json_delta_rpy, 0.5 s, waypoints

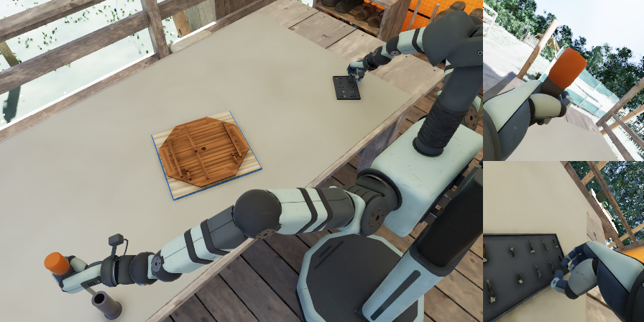R 526 -446 19, 0 -1 -100, 97 -24 0, 4, tips 14 27 91, 15 51 92, 5 36 62, -8 34 55. L 437 803 277, 96 26 0, 26 -96 -2, 0, tips 30 -55 86, 17 -30 58, 4 -30 59, -8 -27 54. Base. Camera -72 676 994, 48 -39 -79, -66 -75 -4

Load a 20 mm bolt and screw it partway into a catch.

{"right": {"position": {"x": 0.6, "y": 2.1, "z": -5.4}, "rotation": {"roll": 0.3, "pitch": 0.2, "yaw": 0.5}, "thumb": {"thumb_x": -0.1, "thumb_y": -0.1, "thumb_z": 0.1}, "index": {"index_x": -0.8, "index_y": -0.2, "index_z": 0.2}, "middle": {"middle_x": 0.0, "middle_y": 0.2, "middle_z": -0.2}}, "left": {"position": {"x": 0.1, "y": -0.9, "z": 0.5}, "rotation": {"roll": 0.0, "pitch": 0.2, "yaw": 0.1}, "grip": 0.01, "thumb": {"thumb_x": -1.0, "thumb_y": -5.8, "thumb_z": -4.4}, "index": {"index_x": 0.9, "index_y": -7.2, "index_z": -12.8}, "middle": {"middle_x": -0.4, "middle_y": -8.0, "middle_z": -14.0}, "ring": {"ring_x": -0.8, "ring_y": -10.9, "ring_z": -11.0}}, "base": {"forward": 0.0, "left": -0.1, "turn_left": 0.0}}
